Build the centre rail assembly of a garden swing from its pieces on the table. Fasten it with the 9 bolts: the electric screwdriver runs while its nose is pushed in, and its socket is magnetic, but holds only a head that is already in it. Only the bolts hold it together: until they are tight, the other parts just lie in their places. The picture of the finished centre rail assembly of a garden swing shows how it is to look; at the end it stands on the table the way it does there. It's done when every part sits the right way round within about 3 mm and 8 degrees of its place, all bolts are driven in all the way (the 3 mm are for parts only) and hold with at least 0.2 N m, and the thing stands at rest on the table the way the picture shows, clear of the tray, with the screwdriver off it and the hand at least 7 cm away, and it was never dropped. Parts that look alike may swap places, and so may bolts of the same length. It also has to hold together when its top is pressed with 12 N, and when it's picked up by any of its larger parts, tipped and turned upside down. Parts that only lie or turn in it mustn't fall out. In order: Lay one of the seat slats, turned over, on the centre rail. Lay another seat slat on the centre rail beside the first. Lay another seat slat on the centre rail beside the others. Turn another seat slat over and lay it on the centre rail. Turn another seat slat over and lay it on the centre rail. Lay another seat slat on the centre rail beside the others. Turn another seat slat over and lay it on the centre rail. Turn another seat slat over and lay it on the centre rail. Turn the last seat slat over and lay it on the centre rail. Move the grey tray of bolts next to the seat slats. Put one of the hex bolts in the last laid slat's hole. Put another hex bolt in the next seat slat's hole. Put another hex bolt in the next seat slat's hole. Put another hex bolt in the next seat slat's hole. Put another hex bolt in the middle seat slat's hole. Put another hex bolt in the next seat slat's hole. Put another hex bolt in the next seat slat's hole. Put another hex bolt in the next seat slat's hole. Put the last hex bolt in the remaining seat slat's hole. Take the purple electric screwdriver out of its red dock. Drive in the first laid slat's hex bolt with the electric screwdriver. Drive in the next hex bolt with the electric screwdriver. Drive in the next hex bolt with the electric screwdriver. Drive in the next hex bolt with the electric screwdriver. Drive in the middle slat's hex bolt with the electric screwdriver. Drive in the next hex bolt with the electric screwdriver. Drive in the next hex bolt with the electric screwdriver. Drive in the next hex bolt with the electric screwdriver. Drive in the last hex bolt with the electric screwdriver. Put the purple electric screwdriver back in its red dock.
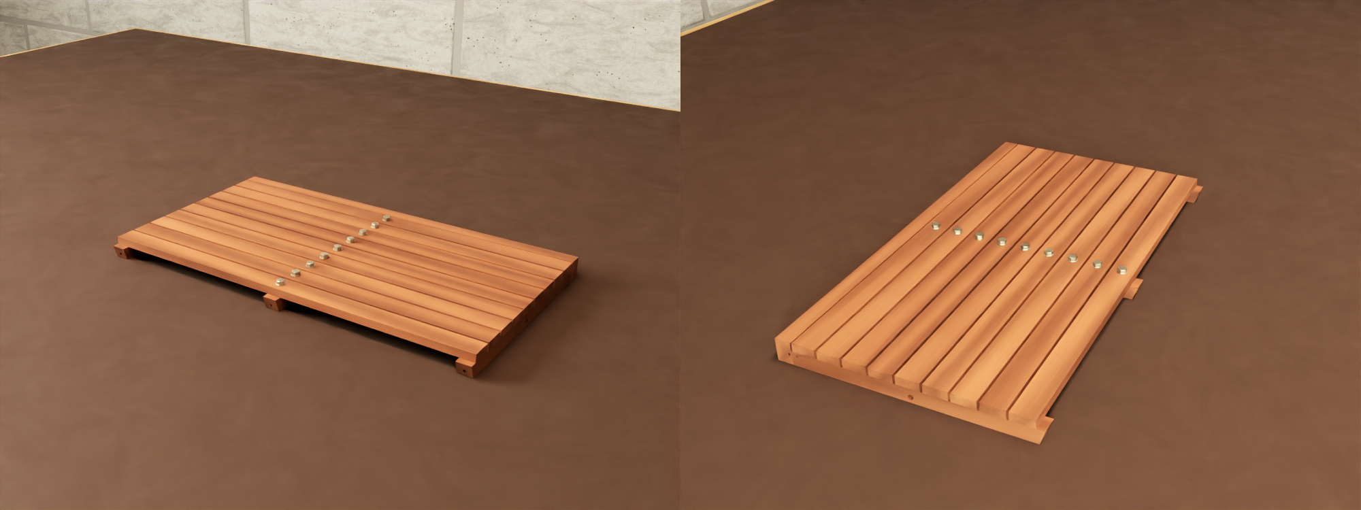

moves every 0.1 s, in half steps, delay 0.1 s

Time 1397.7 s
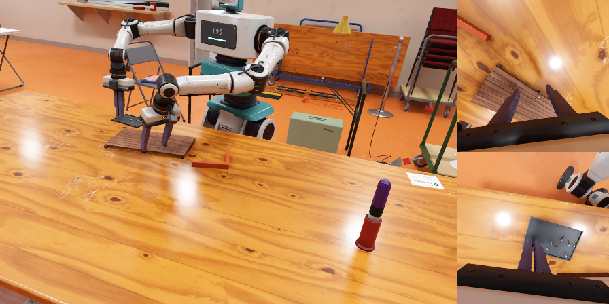C526 R385639606496600493594501467006e381553683 L438635522478593529423502436071e526568532

R519478467489526485500
R525488460487532483500
R528494455486534481500
R528498455486536479500
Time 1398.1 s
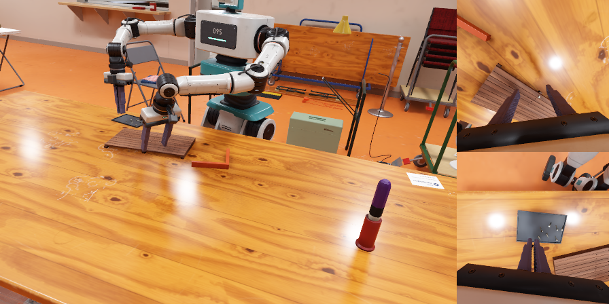C526 R389633599504599485586489449006e381553683 L438635522478593529423502436071e526568532

R528500455489536475500
R528498453489536475500
R530498453489536475500e500508490
R530496453489534473500
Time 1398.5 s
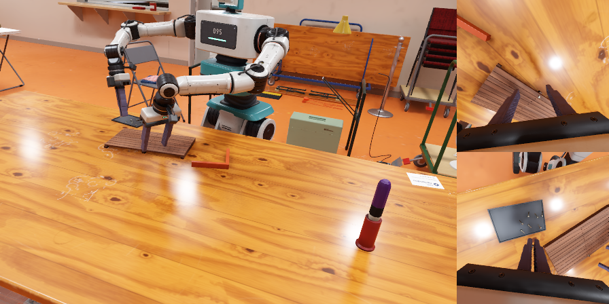C526 R396633588515595474565470430006e381556681 L438635522478593529423502436071e526568532

R528496453492534472500
R528496453494532470500
R530496453494532470500
R530496453494532468500
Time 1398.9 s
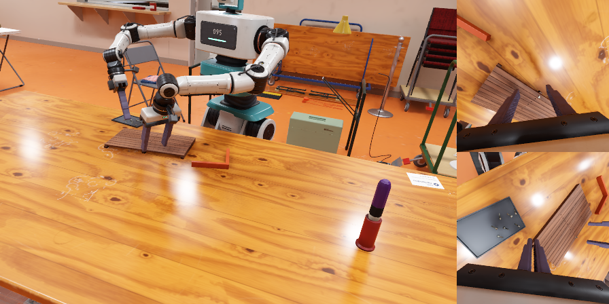C526 R402632577527589463536455418006e382559678 L438635522478593529423502436071e526568532

R528496453494530468500
R528496455497530467500
R527494457497530467500
R527496457499528465500
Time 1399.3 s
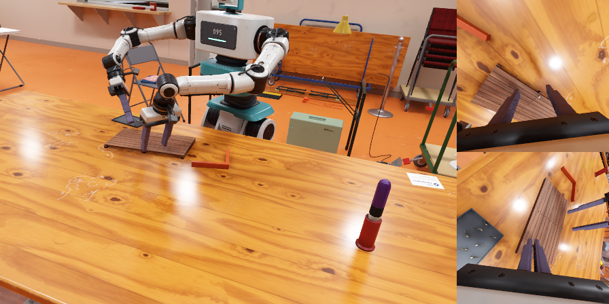C526 R408630567538579453503448415006e383563675 L438635522478593529423502436071e526568532

R528494455499526463500
R526494452499526463500
R526494454499524463500
R527494457502522462500
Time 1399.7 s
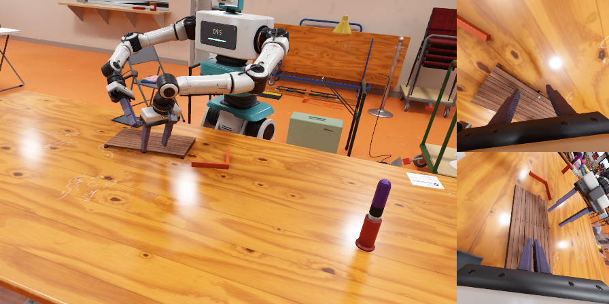C526 R414629557548567444471451418006e385569670 L438635522478593529423502436071e526568532

R527494457502522462500e511524478
R527494457504522462500
R527494457504518460500
R527494457504516460500
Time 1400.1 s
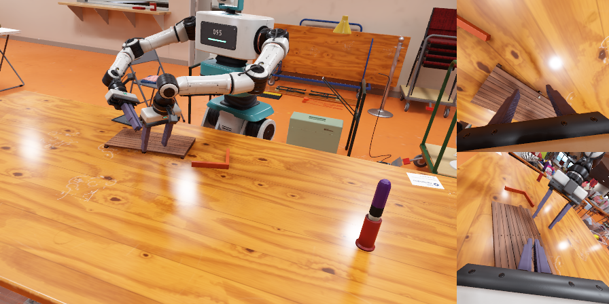C526 R420628547556553436445466424006e387575665 L438635522478593529423502436071e526569532

R525494456504516460500
R525496458504514462500
R524504462505512468500
R521512468503508476500
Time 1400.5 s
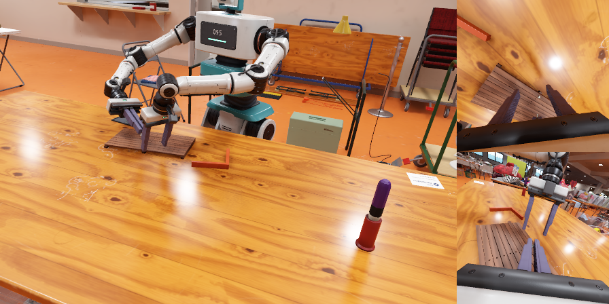C526 R426627537562537431430489430006e393584658 L438635522478593529423502436071e526569532

R516516473501504484500
R512520482502502492500
R508518489500502498500
R505514495
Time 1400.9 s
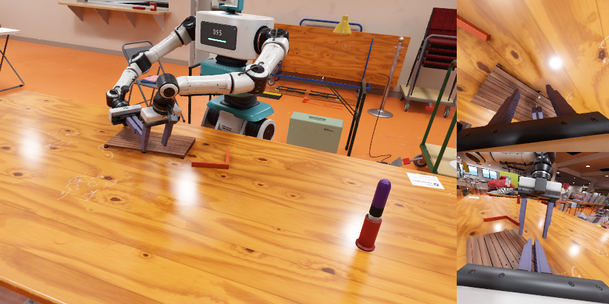C526 R430631531564530430426500433006e399589652 L438635522478593529423502436071e526569532

R502510498
R500508500
hold
R500502500
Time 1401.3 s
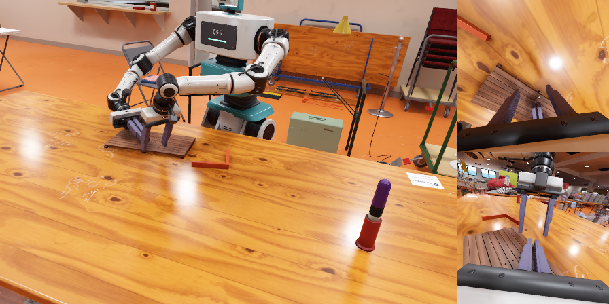C526 R430633531564530429426500433006e400590651 L438635522478593529423502436071e526569532

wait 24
R500502500
R500502502
R500504502
hold
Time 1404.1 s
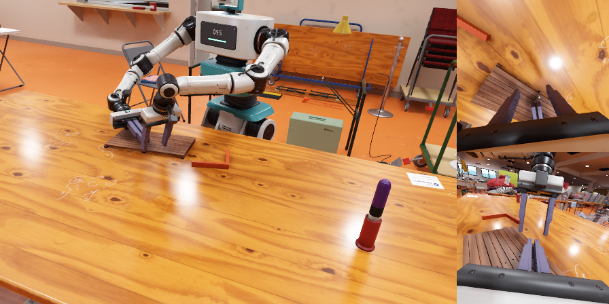C526 R430634531564530429426500433006e400590651 L438635522478593529423502436071e526569532

R502504500
R500504500
R500504500
R500502500
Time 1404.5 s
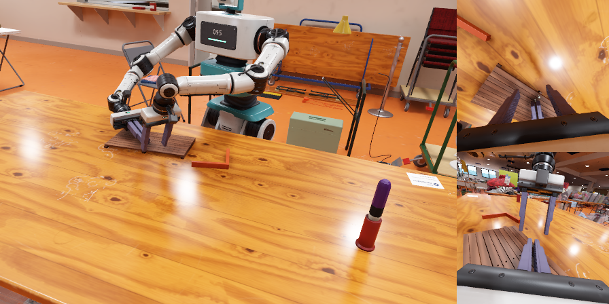C526 R430634531564530429426500433006e400591651 L438635522478593529423502436071e526569532

R500504500
R500504500
R500504500
hold
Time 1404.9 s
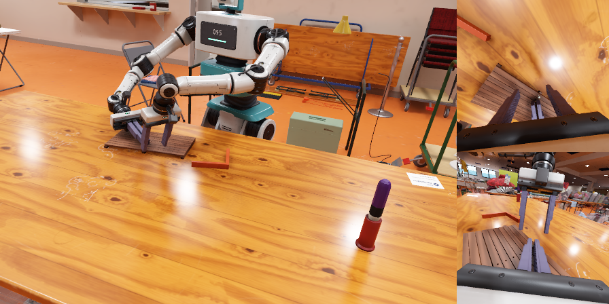C526 R430635531564530429426500433006e401591651 L438635522478593529423502436071e526569532

R500500500
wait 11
R500502500
R502506500
R500508498
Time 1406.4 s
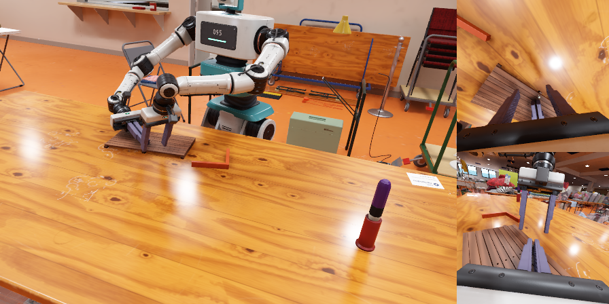C526 R430636531564530429426500433006e401591651 L438635522478593529423502436071e526569532

R500506500
hold
R500502500500500500514
R500502500500500500504
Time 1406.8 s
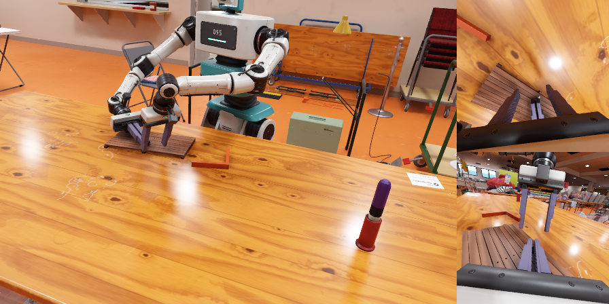C526 R430637531564530429426500433006e402592651 L438635522478593529423502436071e526569532

hold
hold
hold
hold
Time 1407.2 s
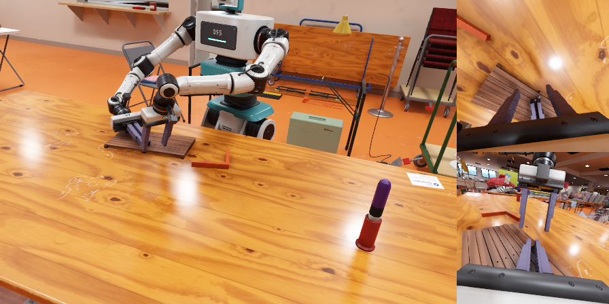C526 R430637531564530429426500433010e402592651 L438635522478593529423502436071e526569532

R500498500
R498490500
R498482502 L500500502
R498480502 L502500511
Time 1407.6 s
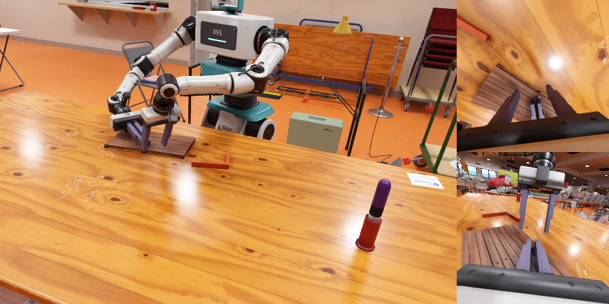C526 R430636531564530429426500433010e401592651 L438635522478593529423502436071e526569532

R498478502 L502500519
R497472504502500500500 L504500519
R499466506504500499500 L505500515
R498468512509502498500 L502500509
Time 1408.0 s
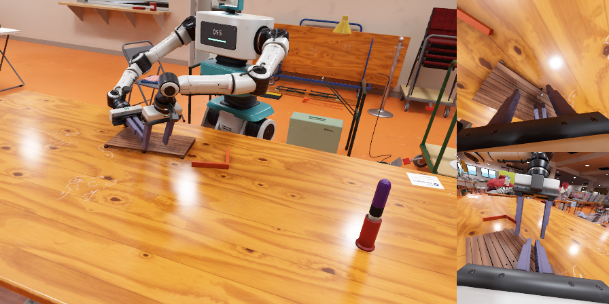C526 R430630532564531429426501433010e398589653 L439635526478593529423502436071e528569531

R494472519515504497500
R490484529523506497500
R490496537529508496500
R489504543534510495500
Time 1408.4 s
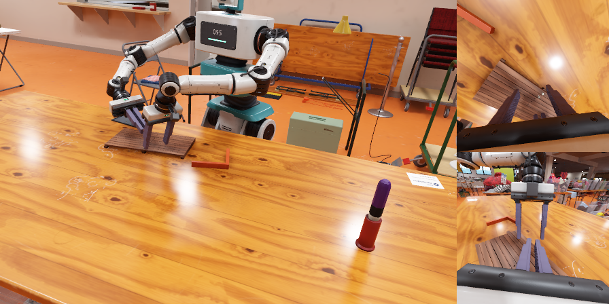C526 R428625537562540432423512437010e392581657 L439635526478593529423502436071e528569531

R486506546534510495500
R486506546534512495500e474436517
R486506546535514497500
R486506546535514497500
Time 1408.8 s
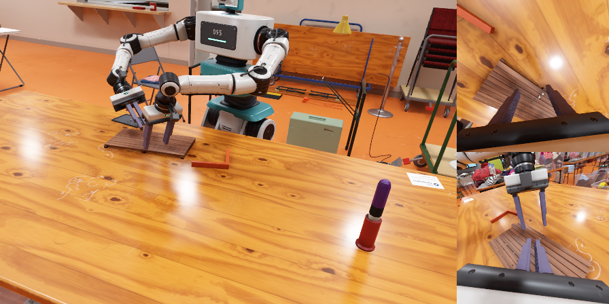C526 R425627547557554438418529450010e386569662 L439635526478593529423502436071e528569531

R486506548535514497500
R486504548533516499500
R484504548533518499500
R486506548533518499500
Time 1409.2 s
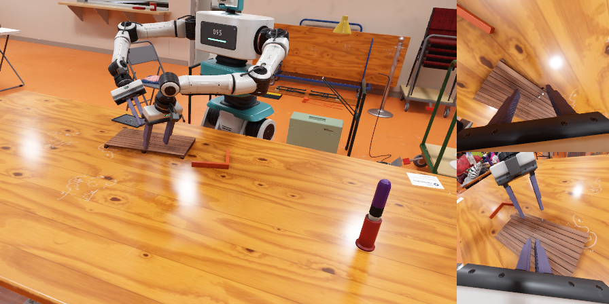C526 R422628558551568447414541470010e382555665 L439635526478593529423502436071e528569531

R486506548533520501500
R486506548533520501500
R486506548530520502500
R484506548530522502500
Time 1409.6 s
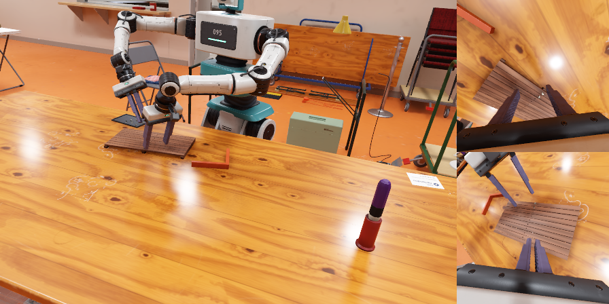C526 R418630569543580458411545494010e382544666 L439635526478593529423502436071e528569531

R484504548530524504500
R486504548530524504500e504468501
R486504546529524506504e502480502
R484504548527524506500e501488506
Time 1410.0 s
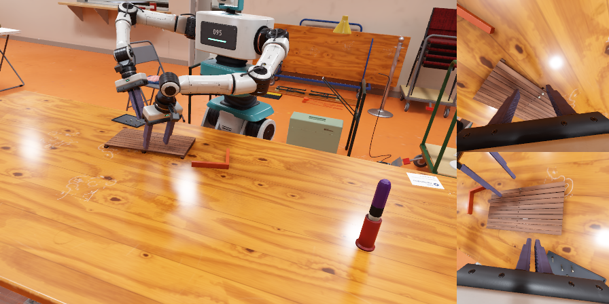C526 R414630580534589470411540521010e382535667 L439635526478593529423502436071e528569531

R484502548527524508500e501490506
R486504550527526508497e501496506
R486502546525526509500e501494504
R486502548524526511500e499500504
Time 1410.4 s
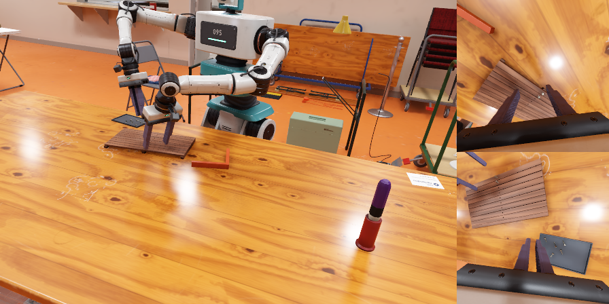C526 R411631592524596483415529545014e382533669 L439635526478593529423502436071e528569531

R484502548524526511500
R484504548522526511500e501494496
R485506544522524513500e500502498
R488508536516520510500
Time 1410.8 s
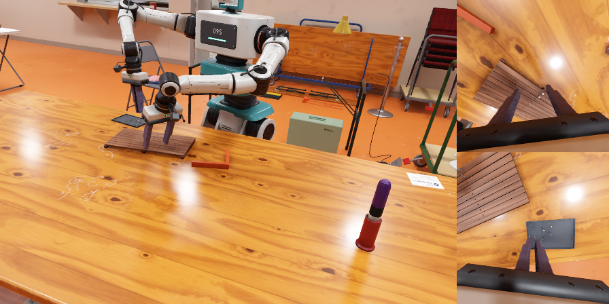C526 R407631602513599496425512565011e382532669 L439635526478593529423502436071e528569531

R490512529513516507500e498510498
R492510517507510506500
R498512508504504503500
hold
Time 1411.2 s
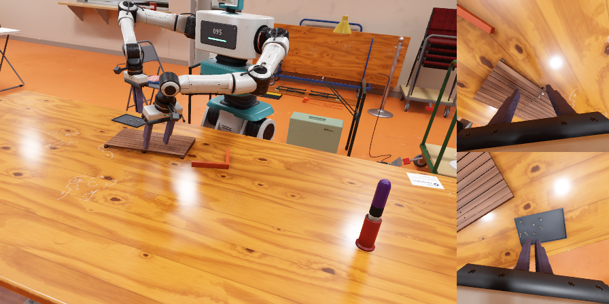C526 R406634608507600503431503573011e382534669 L439635526478593529423502436071e528569531

R502502502
hold
R500500500
hold
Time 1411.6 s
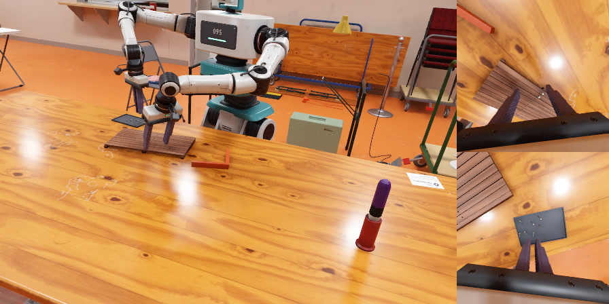C526 R406634608507600504432502573011e382534669 L439635526478593529423502436071e528569531

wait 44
R496506497
R488514489500502500500
R483522484
R481524482500502500500
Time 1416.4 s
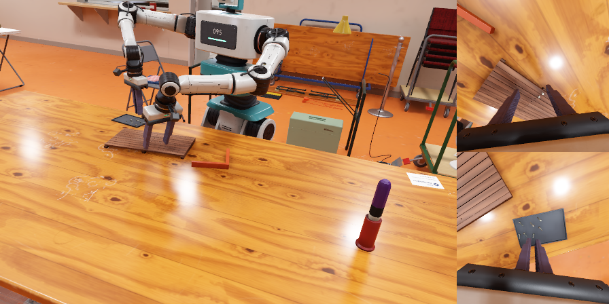C526 R404636607507600504432502573011e382535668 L439635526478593529423502436071e528569531

R482522486
R489518492
R497512495
R498510500
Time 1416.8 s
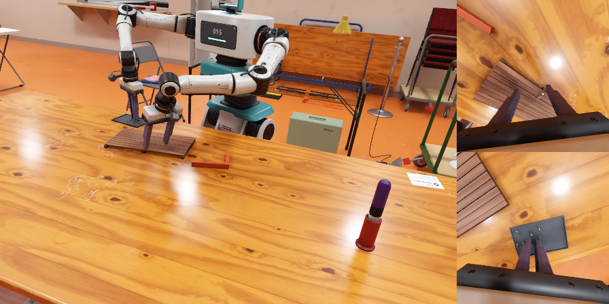C526 R401641604508600504433502574011e382538665 L439635526478593529423502436071e528569531

R498510500
R500510500
R500508500
R500506500
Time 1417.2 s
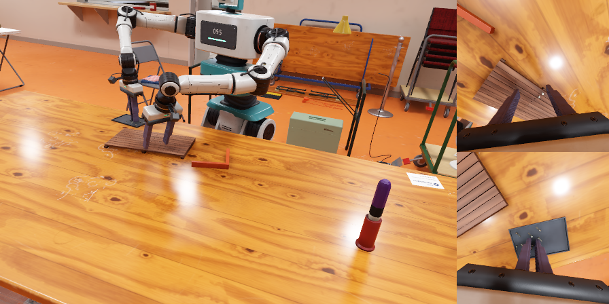C526 R401643604508600504433502574011e382539664 L439635526478593529423502436071e528569531

R500504500
hold
R500504500500500500489
hold
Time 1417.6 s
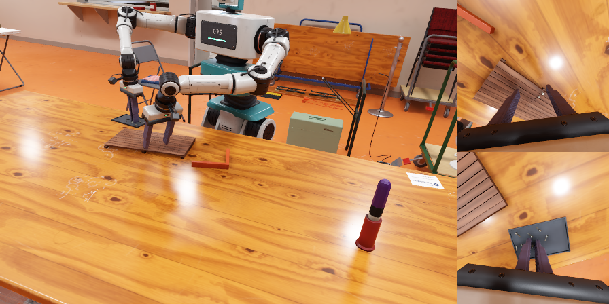C526 R401643604507600504433502574011e382539664 L439635526478593529423502436071e528569531

hold
hold
hold
hold
